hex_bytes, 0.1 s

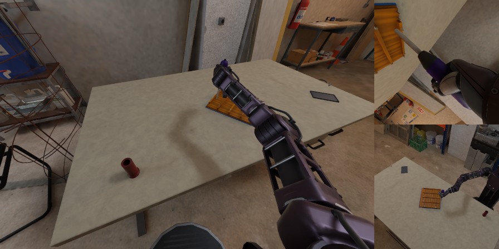R 204 286 647, 76 16 63, -66 19 73, 0, tips 13 40 101, 19 45 102, 4 30 99, -10 42 102, -22 39 89. Base. Head -5 45. Camera 515, 0 71 70, 100 0 0

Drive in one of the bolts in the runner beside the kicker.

8787FD87085480C800FFF800800800800800800800800800800800800800800800800800800800800
